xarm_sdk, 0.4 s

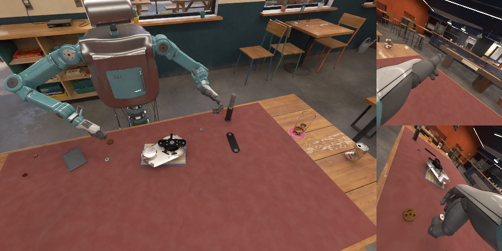R 357 -205 89, 2 10 -99, 61 79 9, 23, tips 17 20 107, 17 74 108, 6 44 74. L 544 344 316, 71 -60 -37, -64 -77 2, 0, tips 64 -96 79, 23 -80 105, 5 -84 111. Base. Camera 1122 76 850, -67 21 -71, 29 96 1
right.set_servo_cartesian([357.2, -205.2, 89.0, 174.7, -2.9, 142.3])
right.set_gripper_position(208)
right.move_thumb(16.7, 20.3, 107.1)
right.move_index(16.6, 73.7, 107.9)
right.move_middle(6.3, 43.8, 74.4)
left.set_servo_cartesian([544.1, 344.1, 315.6, 177.3, -68.0, -37.0])
left.set_gripper_position(0)
left.move_thumb(63.9, -95.9, 79.3)
left.move_index(23.3, -80.5, 104.8)
left.move_middle(4.8, -83.8, 110.7)
base.move(0.0, 0.0, 0.0)

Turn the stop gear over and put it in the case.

right.set_servo_cartesian([320.6, -182.7, 52.8, 179.0, -0.5, 149.5])
right.set_gripper_position(287)
right.move_thumb(15.7, 14.3, 109.1)
right.move_index(15.6, 79.6, 109.9)
right.move_middle(6.3, 43.9, 74.4)
left.set_servo_cartesian([544.2, 344.0, 315.5, 177.2, -68.1, -37.1])
left.move_index(23.3, -80.6, 104.8)
left.move_middle(4.7, -84.0, 110.7)
base.move(-0.1, 0.2, 0.0)
